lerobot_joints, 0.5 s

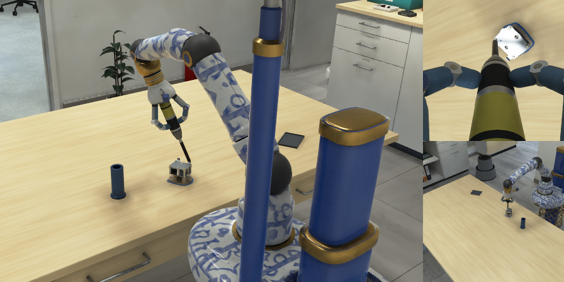R joints -10 38 -14 73 -8 85 -41, 543 -54 192, -27 -28 -92, 71 59 -38, 29, tips 0 -22 132, 22 13 132, -17 10 132. Torso joints 455. Base. Camera -744 821 884, 70 -56 -43, -61 -79 3
{"j1.pos": -10.2, "j2.pos": 38.0, "j3.pos": -14.3, "j4.pos": 72.8, "j5.pos": -8.0, "j6.pos": 85.1, "j7.pos": -40.6, "grip.pos": 20, "thumb_x.pos": 0.0, "thumb_y.pos": -21.6, "thumb_z.pos": 132.1, "index_x.pos": 21.9, "index_y.pos": 13.3, "index_z.pos": 132.2, "middle_x.pos": -17.3, "middle_y.pos": 10.1, "middle_z.pos": 132.3, "t1.pos": 455.4, "forward.pos": 0.0, "left.pos": 0.0, "turn_left.pos": 0.0}

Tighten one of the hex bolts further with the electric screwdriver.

{"j1.pos": -12.9, "j2.pos": 35.5, "j3.pos": -21.0, "j4.pos": 75.9, "j5.pos": -1.5, "j6.pos": 81.6, "j7.pos": -8.9, "grip.pos": 10, "thumb_x.pos": 0.0, "thumb_y.pos": -7.3, "thumb_z.pos": 122.7, "index_x.pos": -0.9, "index_y.pos": 2.0, "index_z.pos": 116.1, "middle_x.pos": 3.7, "middle_y.pos": -0.2, "middle_z.pos": 116.1, "t1.pos": 455.5, "forward.pos": 0.0, "left.pos": 0.1, "turn_left.pos": 0.0}
